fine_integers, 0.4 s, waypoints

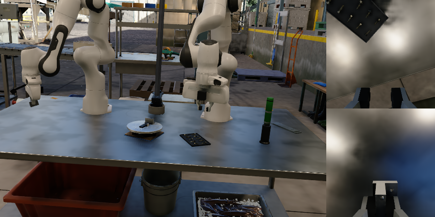R 285 -634 865, -6 -3 -100, -80 -59 6, 10. L 539 248 950, 0 0 -100, 40 92 0, 25. Camera 1883 150 1309, -96 -6 -27, -7 100 4
28530,-63391,86468,27558,-13908,-540,952,53946,24832,94951,-6454,-30719,-22,2467

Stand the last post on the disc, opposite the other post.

35561,-57394,88139,31307,-5111,-326,46,53939,24849,94961,-6457,-30726,-12,2467
